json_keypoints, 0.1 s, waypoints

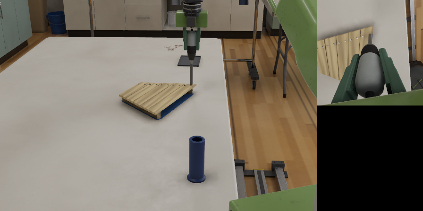R 1022 -7 933, 0 0 -100, -40 -92 0, 32. Base. Camera -443 530 1381, 89 -25 -39, -28 -96 -2
{"arm": {"points": [1021.9, -7.4, 1053.2, 1032.1, 16.6, 933.1, 1011.2, -31.5, 933.2]}, "base": [0.0, 0.0, 0.000]}

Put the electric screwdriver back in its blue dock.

{"arm": {"points": [1020.4, -8.0, 1063.6, 1029.6, 11.9, 943.7, 1012.1, -27.3, 943.5]}, "base": [-0.3, 0.2, 0.000]}
